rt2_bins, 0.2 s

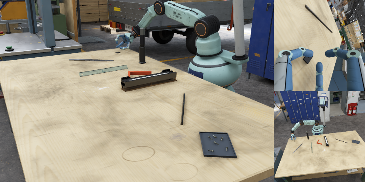R 305 -585 51, 88 23 -41, 41 -81 43, 35, tips 0 -26 133, 22 13 132, -22 13 132. Base. Camera 1171 1424 489, -43 -84 -34, -89 46 -1

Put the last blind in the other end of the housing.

0 126 126 126 119 173 125 191 128 128 128 128 128 128 128 128 128 128 128 128
